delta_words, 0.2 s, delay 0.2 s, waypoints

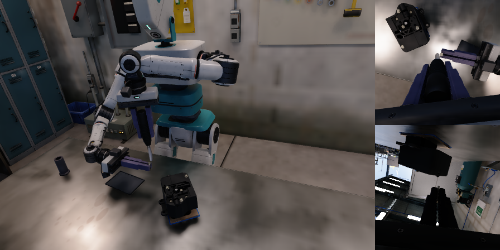R -211 579 736, 95 10 -31, 30 9 95, 5. L -189 426 730, 0 100 1, -100 0 -2, 33. Base. Camera 703, -4 48 87, 100 9 0

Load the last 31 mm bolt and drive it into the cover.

R right 12 up 1 near 5 tipaway 3 cw 6 tipright 7 open 3 L up 1 tipaway 0 close 32 B500500500
